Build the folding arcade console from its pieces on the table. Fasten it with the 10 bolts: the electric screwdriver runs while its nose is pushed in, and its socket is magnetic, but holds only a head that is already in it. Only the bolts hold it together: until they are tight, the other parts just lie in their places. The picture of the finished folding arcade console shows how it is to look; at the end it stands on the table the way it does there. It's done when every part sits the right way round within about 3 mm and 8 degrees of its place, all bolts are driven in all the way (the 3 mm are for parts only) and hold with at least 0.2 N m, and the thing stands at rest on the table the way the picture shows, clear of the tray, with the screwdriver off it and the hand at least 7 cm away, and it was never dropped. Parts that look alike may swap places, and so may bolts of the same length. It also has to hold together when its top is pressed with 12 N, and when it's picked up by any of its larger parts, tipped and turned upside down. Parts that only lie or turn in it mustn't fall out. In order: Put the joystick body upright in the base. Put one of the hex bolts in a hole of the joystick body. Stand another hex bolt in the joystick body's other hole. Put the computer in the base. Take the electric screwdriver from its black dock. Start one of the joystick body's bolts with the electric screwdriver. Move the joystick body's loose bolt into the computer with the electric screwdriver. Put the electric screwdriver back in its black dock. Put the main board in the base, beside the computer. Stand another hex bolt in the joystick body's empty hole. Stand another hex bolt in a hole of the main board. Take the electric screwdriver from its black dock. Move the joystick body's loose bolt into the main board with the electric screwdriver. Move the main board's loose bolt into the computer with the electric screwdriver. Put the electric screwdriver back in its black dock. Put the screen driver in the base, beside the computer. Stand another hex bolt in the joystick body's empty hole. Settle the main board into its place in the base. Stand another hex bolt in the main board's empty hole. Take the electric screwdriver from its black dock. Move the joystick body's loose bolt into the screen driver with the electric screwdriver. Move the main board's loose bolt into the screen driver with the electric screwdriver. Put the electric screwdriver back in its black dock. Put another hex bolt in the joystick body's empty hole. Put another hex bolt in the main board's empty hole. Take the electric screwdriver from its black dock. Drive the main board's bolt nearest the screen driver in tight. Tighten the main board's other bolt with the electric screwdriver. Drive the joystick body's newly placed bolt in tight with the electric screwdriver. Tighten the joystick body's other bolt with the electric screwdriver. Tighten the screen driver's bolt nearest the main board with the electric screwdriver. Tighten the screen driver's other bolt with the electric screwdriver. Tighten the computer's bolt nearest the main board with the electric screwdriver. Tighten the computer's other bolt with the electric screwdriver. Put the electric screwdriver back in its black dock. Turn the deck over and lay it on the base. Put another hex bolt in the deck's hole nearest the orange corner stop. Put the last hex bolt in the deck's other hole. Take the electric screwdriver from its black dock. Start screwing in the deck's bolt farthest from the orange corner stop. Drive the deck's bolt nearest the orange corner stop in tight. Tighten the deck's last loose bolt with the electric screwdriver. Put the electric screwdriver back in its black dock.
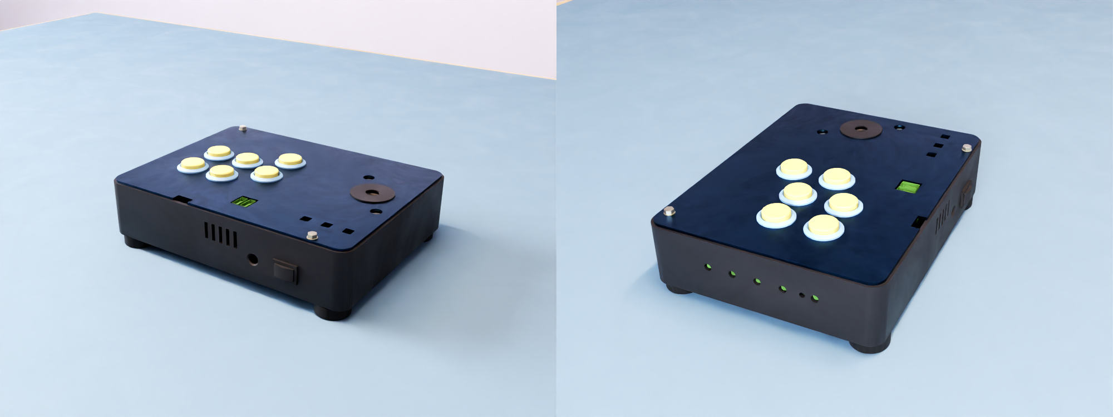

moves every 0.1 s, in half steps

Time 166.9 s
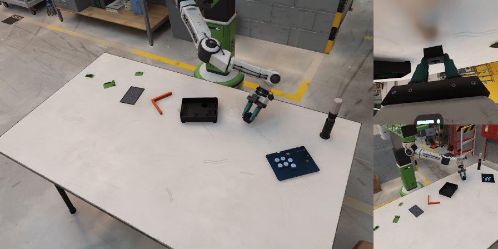C546 R556773513449573454566499424039e513693554

R502532504498498505500
R499516503
hold
hold
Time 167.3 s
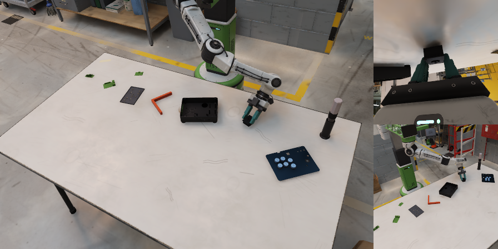C546 R556777514447571453566500425039e516696556

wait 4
R500500500
R501502497
hold
R500502500
